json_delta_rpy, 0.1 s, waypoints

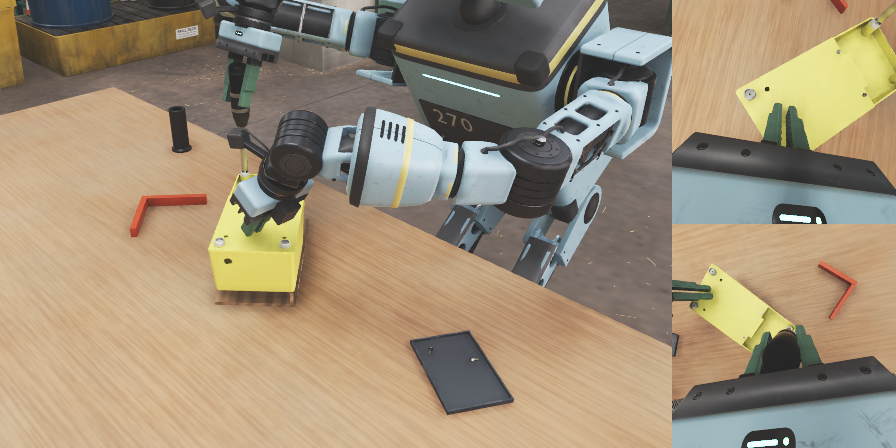R 508 -236 265, 35 1 -94, 3 -100 0, 32. L 630 -52 134, 0 -56 -83, -100 0 0, 8. Base. Camera 1160 668 656, -61 -61 -51, -71 70 0

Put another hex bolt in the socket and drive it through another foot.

{"right": {"position": {"x": -0.5, "y": -0.3, "z": -0.8}, "rotation": {"roll": 0.7, "pitch": -0.2, "yaw": 0.2}, "grip": 0.00}, "left": {"position": {"x": 0.0, "y": 0.6, "z": 0.5}, "rotation": {"roll": 0.5, "pitch": 0.5, "yaw": 0.3}, "grip": 0.08}, "base": {"forward": 0.0, "left": -0.3, "turn_left": 0.0}}
